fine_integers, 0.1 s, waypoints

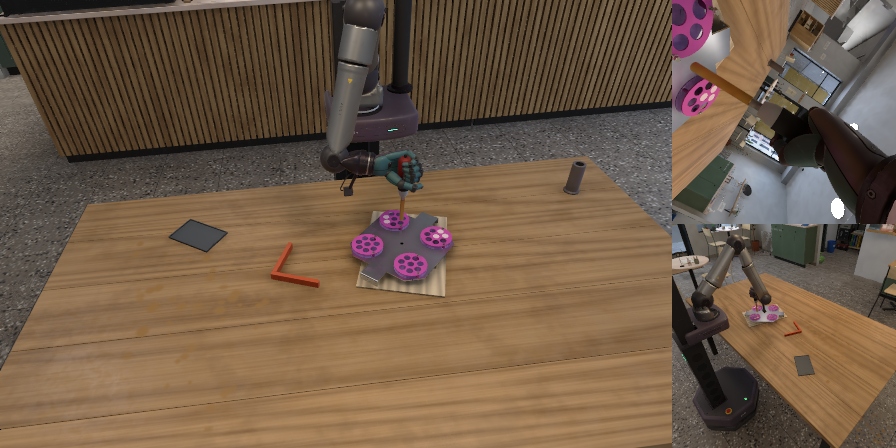R 490 101 205, 76 64 -15, -65 76 -5, 0, tips 36 62 103, 20 35 72, 5 34 71, -9 31 66, -22 31 61. Base. Camera 1455 -187 877, -78 5 -62, 10 99 -4
49020,10085,20460,-6403,16278,4800,0,3594,6186,10331,1957,3462,7219,533,3371,7091,-905,3082,6567,-2187,3060,6117,0,0,0

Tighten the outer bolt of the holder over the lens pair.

43968,11207,20532,-6501,16393,4741,0,3406,6425,10246,2039,4559,5616,575,4276,5801,-913,4071,5253,-2068,4062,5026,0,34,1
